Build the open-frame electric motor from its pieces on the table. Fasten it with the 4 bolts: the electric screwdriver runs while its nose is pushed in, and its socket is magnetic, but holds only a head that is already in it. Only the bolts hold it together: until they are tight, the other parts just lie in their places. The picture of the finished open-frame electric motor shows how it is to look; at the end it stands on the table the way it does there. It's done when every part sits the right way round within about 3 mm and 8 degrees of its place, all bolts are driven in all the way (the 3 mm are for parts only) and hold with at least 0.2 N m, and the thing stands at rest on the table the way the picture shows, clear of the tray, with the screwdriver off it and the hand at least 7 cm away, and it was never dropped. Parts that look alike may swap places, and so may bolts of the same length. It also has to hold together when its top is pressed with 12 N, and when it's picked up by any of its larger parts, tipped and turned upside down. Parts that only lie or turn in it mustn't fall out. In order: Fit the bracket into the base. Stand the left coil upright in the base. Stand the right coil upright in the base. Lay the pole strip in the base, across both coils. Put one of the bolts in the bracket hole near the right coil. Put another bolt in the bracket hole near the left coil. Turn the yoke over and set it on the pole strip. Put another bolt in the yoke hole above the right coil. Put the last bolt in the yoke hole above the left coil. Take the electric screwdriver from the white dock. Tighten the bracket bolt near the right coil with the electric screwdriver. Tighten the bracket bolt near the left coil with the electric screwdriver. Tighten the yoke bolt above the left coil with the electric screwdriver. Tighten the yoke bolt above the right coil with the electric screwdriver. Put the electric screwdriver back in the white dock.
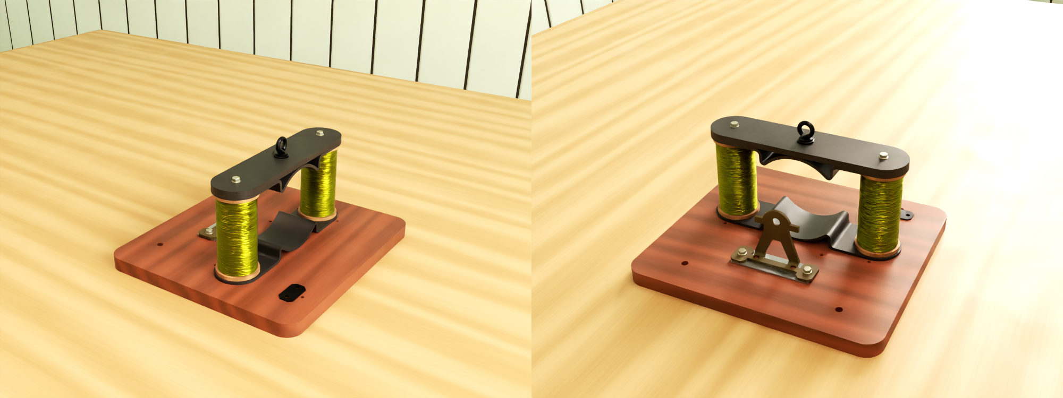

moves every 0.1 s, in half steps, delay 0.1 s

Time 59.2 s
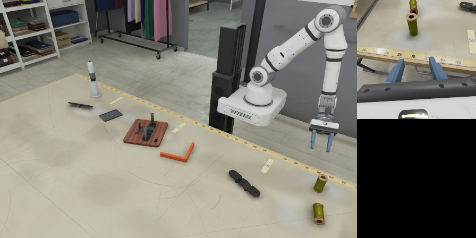C534 R660694471472563427407502537053e660568533

R465490414510492498500
R463490415510492498500
R465492420510492498500
R471498432507492498500
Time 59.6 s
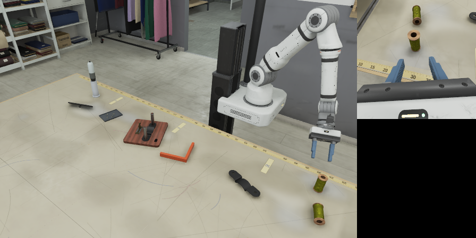C534 R653692453477568431405501532053e648566526

R478508448506494499500
R489512470
R495512488
R498508499
